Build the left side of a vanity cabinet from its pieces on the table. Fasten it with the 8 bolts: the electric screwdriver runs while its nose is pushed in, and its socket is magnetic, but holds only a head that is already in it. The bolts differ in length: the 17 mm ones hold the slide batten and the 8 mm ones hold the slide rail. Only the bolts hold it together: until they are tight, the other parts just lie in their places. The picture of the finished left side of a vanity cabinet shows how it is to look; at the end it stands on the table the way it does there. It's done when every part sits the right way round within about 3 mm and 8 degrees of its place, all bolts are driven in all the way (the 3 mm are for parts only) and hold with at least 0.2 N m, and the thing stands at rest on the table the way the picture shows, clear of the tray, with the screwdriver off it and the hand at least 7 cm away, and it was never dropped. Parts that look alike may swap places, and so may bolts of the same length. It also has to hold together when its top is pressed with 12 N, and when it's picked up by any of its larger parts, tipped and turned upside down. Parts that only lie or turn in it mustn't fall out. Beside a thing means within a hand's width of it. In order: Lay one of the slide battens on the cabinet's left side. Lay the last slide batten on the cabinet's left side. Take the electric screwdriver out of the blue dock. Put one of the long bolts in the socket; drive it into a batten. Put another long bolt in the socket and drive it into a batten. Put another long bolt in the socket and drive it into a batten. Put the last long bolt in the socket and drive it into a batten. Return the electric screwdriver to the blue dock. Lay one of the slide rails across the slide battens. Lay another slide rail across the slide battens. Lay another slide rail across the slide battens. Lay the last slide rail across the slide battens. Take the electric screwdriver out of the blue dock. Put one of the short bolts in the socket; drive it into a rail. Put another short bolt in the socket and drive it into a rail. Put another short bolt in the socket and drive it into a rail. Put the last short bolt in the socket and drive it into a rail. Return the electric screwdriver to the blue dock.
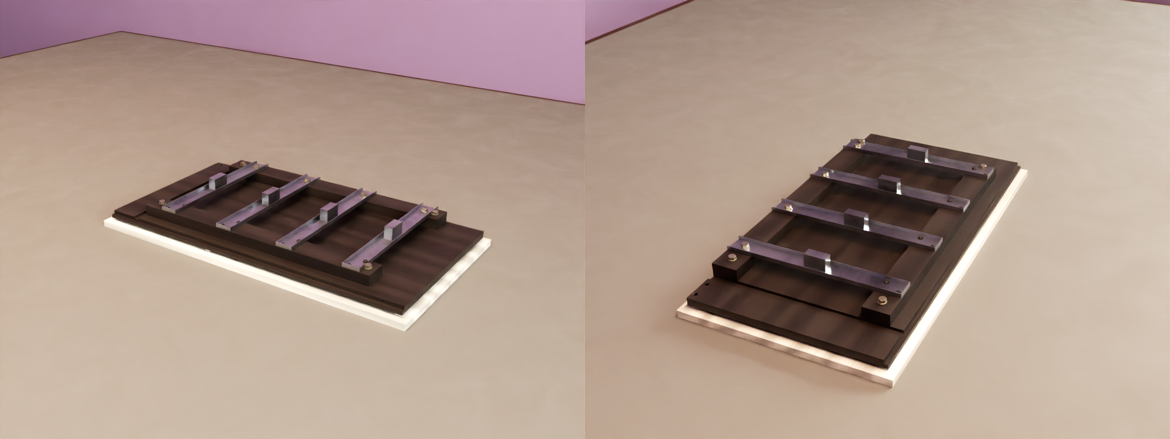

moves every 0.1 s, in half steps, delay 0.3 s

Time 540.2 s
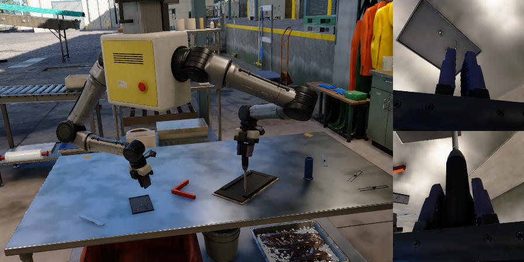C518 R541652620485597480580500440035e583582560 L431682619517597517574499433011e349623642

hold
hold
hold
hold
hold
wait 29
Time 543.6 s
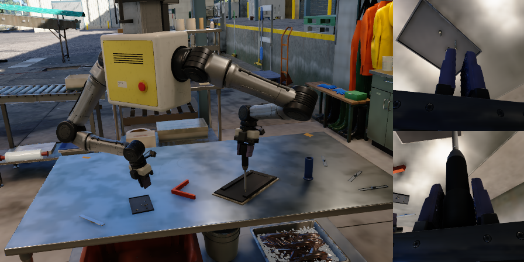C518 R541652620485597480580500440035e583582560 L431682619517597517574499433011e349623642

hold
hold
hold
hold
hold
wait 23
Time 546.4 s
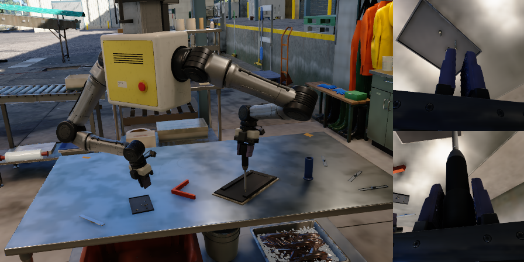C518 R541652620485597480580500440035e583582560 L431682619517597517574499433011e349623642

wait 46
R501500498
R501504498
R499506497
R499508497
R501510498
R500508500
R500506500
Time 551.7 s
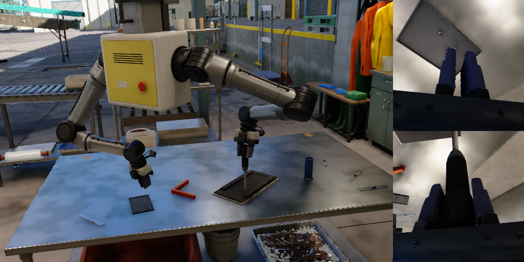C518 R541654620485597480580500440035e583582560 L431682619517597517574499433011e349623642

R500506500
R500506500
R500506500
R500506500
R500506500
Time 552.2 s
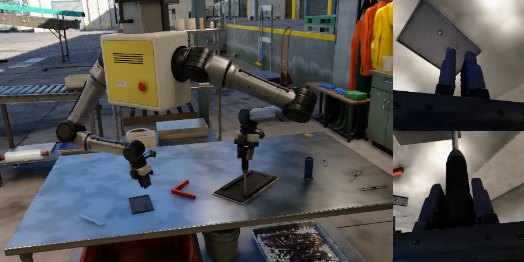C518 R541656619485597480580500440035e582583560 L431682619517597517574499433011e349623642

R502504501
R502502501
R500504500500502500500
hold
hold
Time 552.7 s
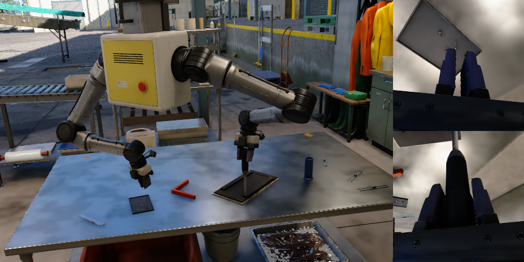C518 R541658619485597480580500440035e582584561 L431682619517597517574499433011e349623642

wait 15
R500504500
hold
R500506500
R502508501
hold
R500506500
hold
hold
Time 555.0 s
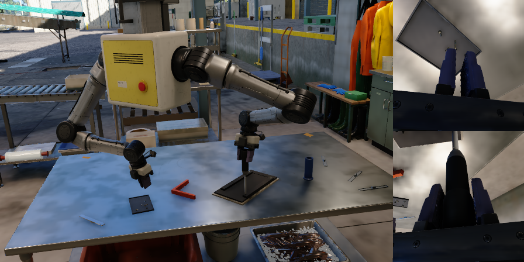C518 R541658619484597480579500439035e582584561 L431682619517597517574499433011e349623642

hold
hold
hold
R498506499
hold
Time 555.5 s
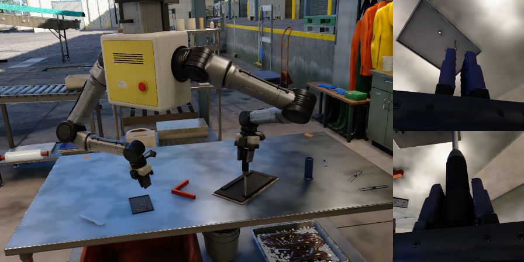C518 R541658619485597480579500439035e582584561 L431682619517597517574499433011e349623642

hold
hold
hold
hold
R501506498
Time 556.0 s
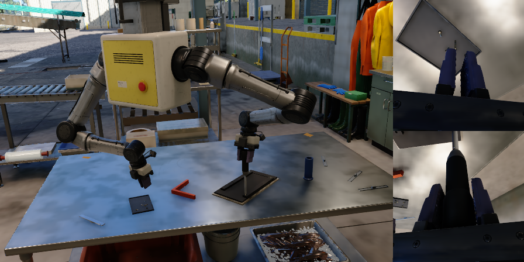C518 R541659619485597480579500439035e582585561 L431682619517597517574499433011e349623642

hold
hold
R498506499
hold
hold
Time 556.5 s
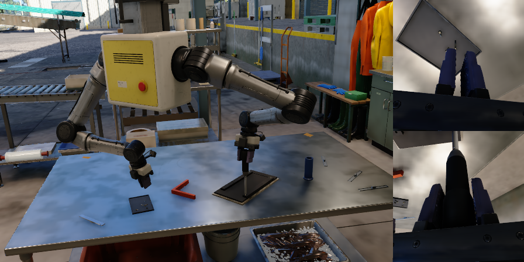C518 R541659619484597480579500439035e582584560 L431682619517597517574499433011e349623642

hold
hold
hold
hold
hold
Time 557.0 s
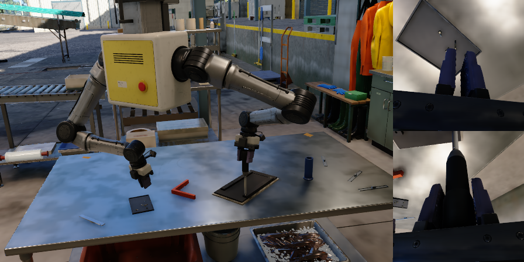C518 R541659619485597480579500439035e582585561 L431682619517597517574499433011e349623642

R500506500
hold
hold
hold
hold
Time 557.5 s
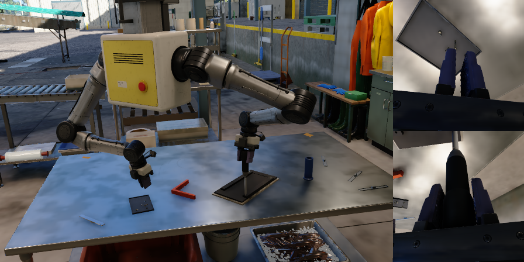C518 R541659619484597480579500439035e582585561 L431682619517597517574499433011e349623642

hold
R498506499
hold
hold
hold
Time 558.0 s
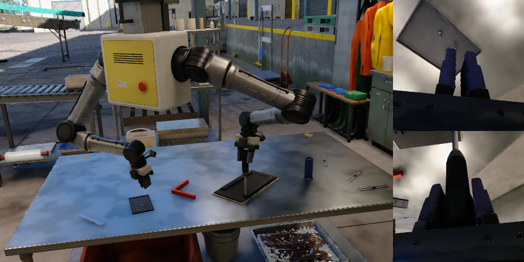C518 R541659619484597480579500439035e582585561 L431682619517597517574499433011e349623642

hold
R500506500
hold
hold
hold
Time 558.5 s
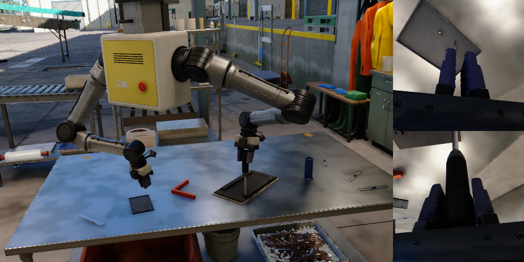C518 R541659619485597480579500439035e582585561 L431682619517597517574499433011e349623642

R498506499
hold
hold
hold
hold
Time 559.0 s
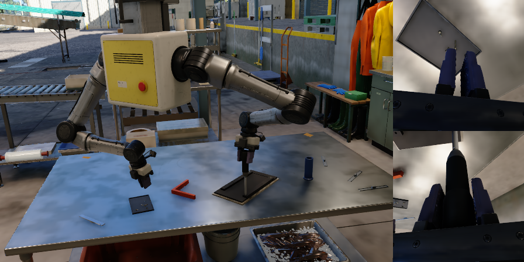C518 R541660619484597480579500439035e582585561 L431682619517597517574499433011e349623642

hold
hold
R498506499
hold
hold
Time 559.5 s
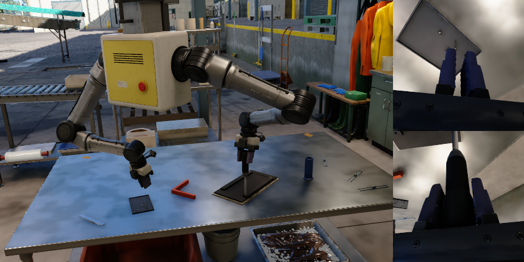C518 R541660619485597480579500439035e582585561 L431682619517597517574499433011e349623642

hold
hold
R500506500
hold
hold
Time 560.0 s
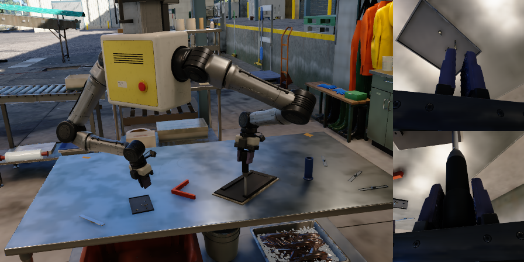C518 R541660619485597480579500439035e582585561 L431682619517597517574499433011e349623642

hold
R498506499
hold
R500506500
hold
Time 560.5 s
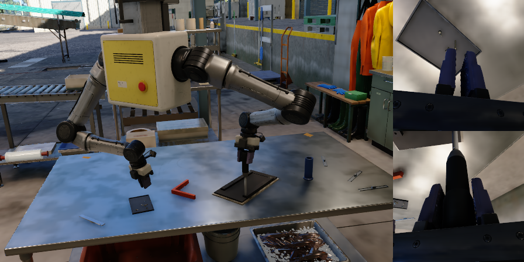C518 R541660619484597480579500439035e581585561 L431682619517597517574499433011e349623642

hold
R499506497
hold
hold
R500506500
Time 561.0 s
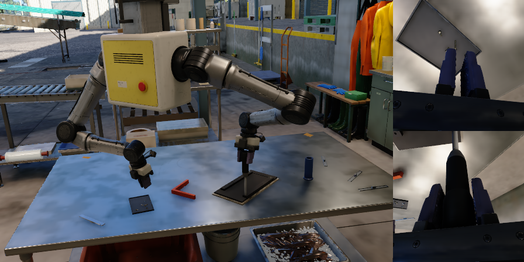C518 R541660619485597479580500439035e581585561 L431682619517597517574499433011e349623642

hold
hold
hold
hold
hold
hold
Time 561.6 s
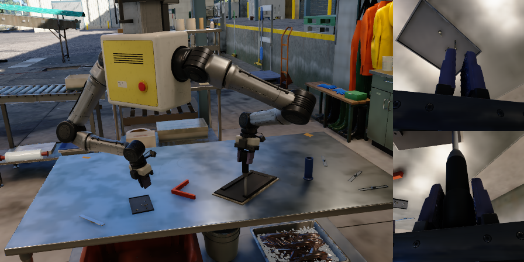C518 R541660619484597480579500439035e581585561 L431682619517597517574499433011e349623642

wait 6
R497502501499500497500
R492500504498498495500
R483500511491494488500e499516538
R474502519485492482500
R469506523482494479500
R466508524483498477500
